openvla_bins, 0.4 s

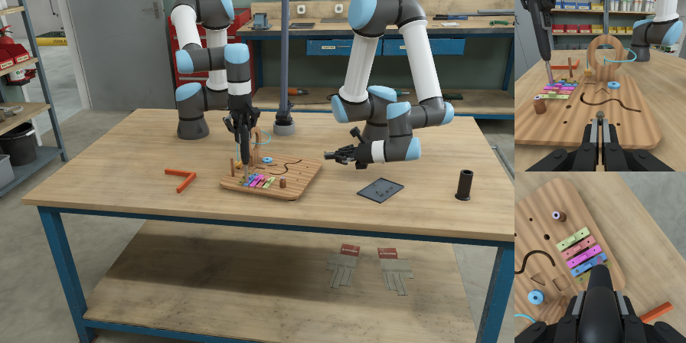R -49 -123 1529, 6 90 44, -81 30 -50, 30. L 264 -56 1608, -89 6 45, 38 -45 81, 3. Camera 796, -5 -89 -46

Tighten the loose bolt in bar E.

128 129 128 128 128 128 61 128 128 128 128 128 128 0
